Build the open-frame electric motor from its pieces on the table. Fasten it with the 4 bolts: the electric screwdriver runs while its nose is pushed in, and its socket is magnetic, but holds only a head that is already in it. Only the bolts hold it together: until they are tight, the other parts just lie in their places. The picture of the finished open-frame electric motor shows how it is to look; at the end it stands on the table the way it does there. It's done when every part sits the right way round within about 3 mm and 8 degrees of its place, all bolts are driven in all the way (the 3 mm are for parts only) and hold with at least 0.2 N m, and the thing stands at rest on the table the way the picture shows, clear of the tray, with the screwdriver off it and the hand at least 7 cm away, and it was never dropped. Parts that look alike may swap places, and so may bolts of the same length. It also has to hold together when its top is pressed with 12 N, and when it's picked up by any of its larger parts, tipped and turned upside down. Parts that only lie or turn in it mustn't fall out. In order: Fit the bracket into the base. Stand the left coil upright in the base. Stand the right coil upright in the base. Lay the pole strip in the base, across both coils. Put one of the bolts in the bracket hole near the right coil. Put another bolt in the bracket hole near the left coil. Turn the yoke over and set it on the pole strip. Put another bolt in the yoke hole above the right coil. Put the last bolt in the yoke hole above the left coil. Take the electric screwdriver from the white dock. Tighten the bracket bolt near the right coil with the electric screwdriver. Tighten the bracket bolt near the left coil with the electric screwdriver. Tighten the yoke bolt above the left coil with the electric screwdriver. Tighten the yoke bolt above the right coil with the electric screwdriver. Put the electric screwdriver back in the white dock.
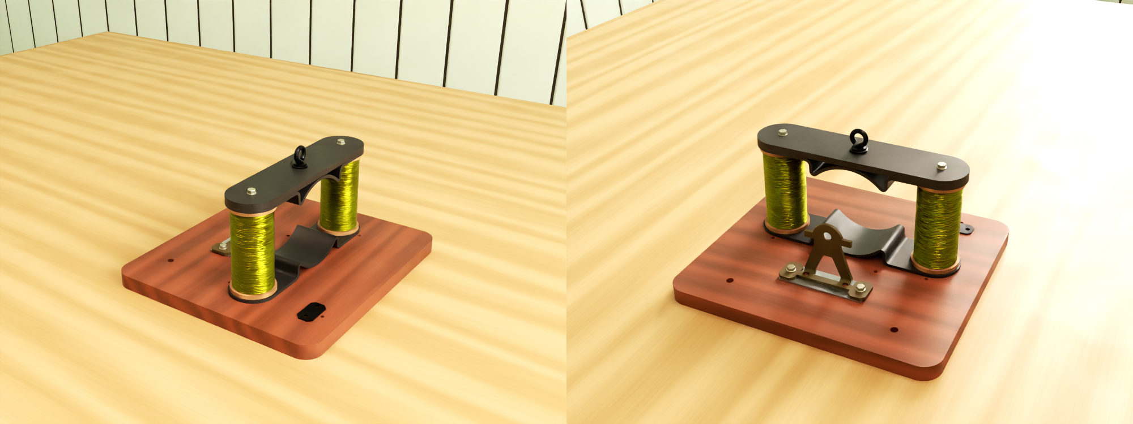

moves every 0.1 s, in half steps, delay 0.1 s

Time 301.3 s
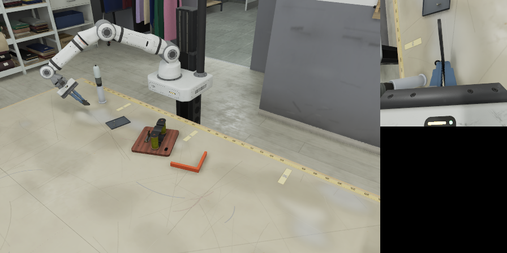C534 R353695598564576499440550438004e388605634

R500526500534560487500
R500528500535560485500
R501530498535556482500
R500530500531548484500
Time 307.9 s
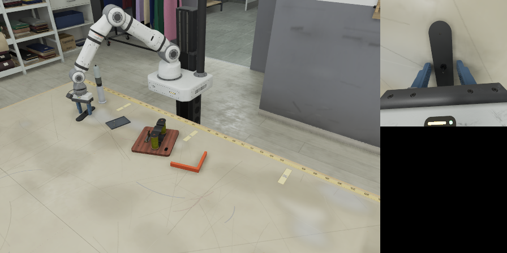C534 R353714597500600500404500527052e404585631

R502502501
R499502502500500500460
R499502502500500500460
R500502500500500500460
R500502500500500500460
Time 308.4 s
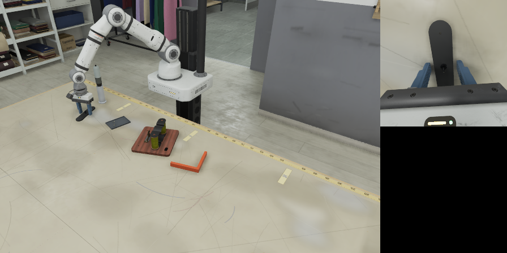C534 R353714597500600500404500527050e404585630

R499502502500500500460
hold
hold
hold
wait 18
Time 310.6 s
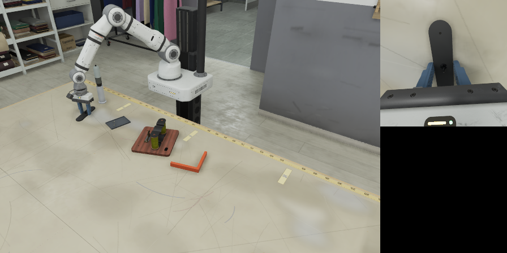C534 R353714597499600500404499527039e404585630

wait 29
R499500502
R499494502
R501486498500496500500
R508474494500486500500
R516466484500474500500
R530462470500458500500
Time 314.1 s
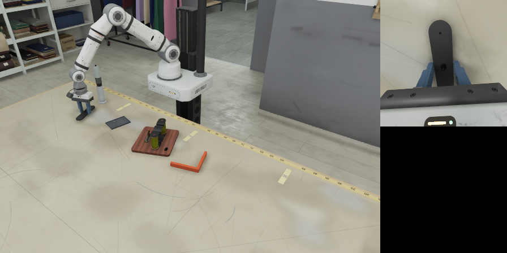C534 R354712597500600500403500523039e406584631

R543464457501444498500
R555468449501436498500
R561470444500434497500
R570468441500434497500
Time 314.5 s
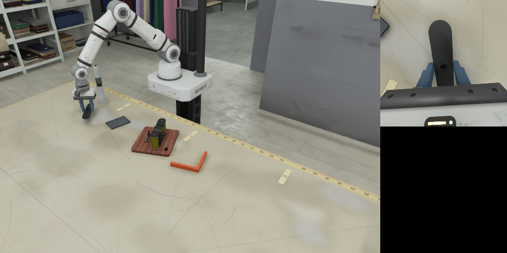C534 R362704588500600501401500486039e413579628

R574466439498434499500
R578470437500434500500
R580472437500434500500
R585474435500436497500
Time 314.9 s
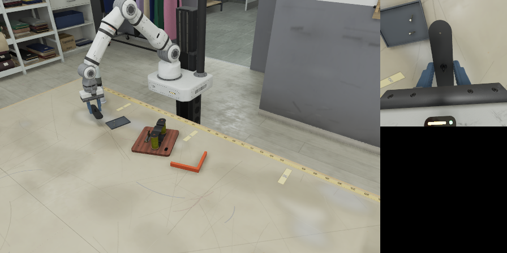C534 R377698576500600501419500441039e423575624

R586474436498436499500
R588472440498438499500
R589470442498438499500
R589472442498438499500
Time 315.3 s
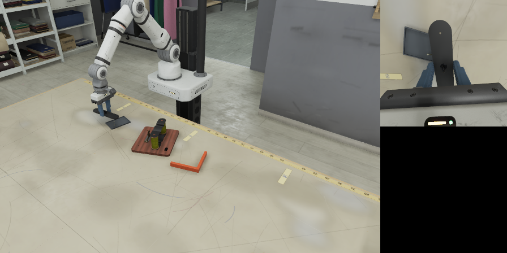C534 R395693562500600501455501411039e434572619

R591478443498438499500
R591480446498440499500
R594480448497440500500
R595480451497438500500
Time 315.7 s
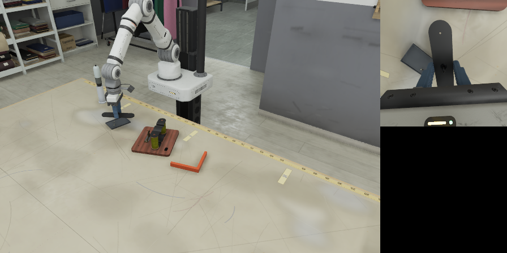C534 R414688550500600500499500400039e444570616

R595482454497436500500
R595484457498434499500
R597484458500434500500
R594486461500434500500
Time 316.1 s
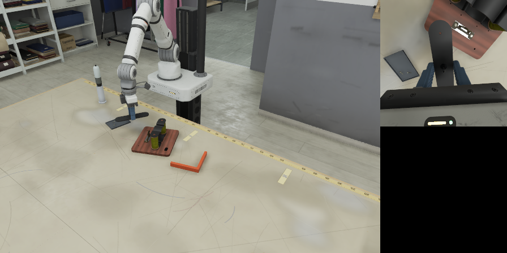C534 R435685541499600498544499410039e454570613

R590488463498434499500
R585492466498434499500
R578498471500434500500
R566506477502438501500
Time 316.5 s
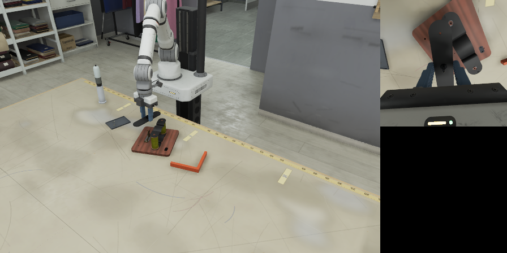C534 R454683533500600498581499441039e463571610

R550512484500448500500
R530518491501464498500
R515522497501480498500
R507520498500492500500
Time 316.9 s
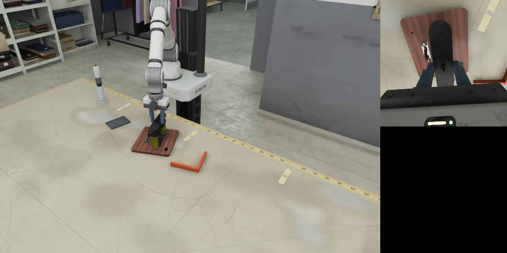C534 R465685529500600499597500476039e468574606

R503512500
R500504503
hold
hold
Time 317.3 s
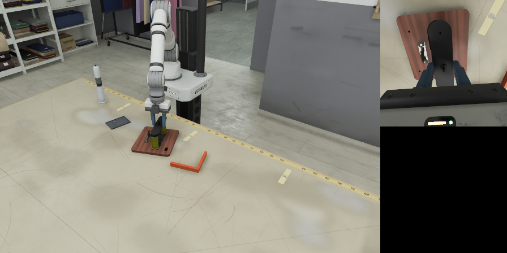C534 R466689529500600499598500479039e468575605

hold
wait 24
R499502502501500498500
R497506503503500500500
R496510502503498500500
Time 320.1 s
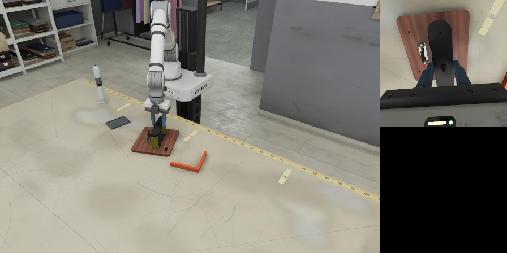C534 R466689529501600500598499479039e468575605

R496510502503498500500
R497510500503500500500
R499506502
R502504501
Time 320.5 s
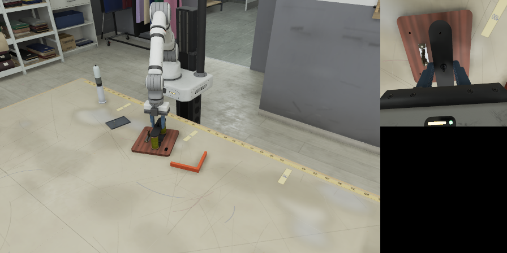C534 R465691529500600502598500479039e467577603

R502504501
hold
hold
hold
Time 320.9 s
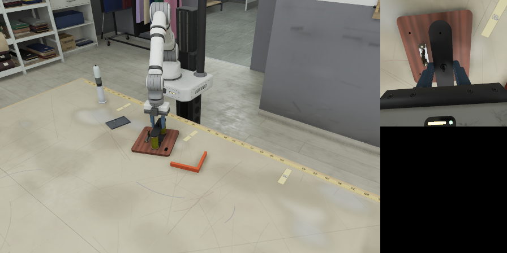C534 R465692529500600501598500479039e467577603

hold
hold
hold
hold
hold
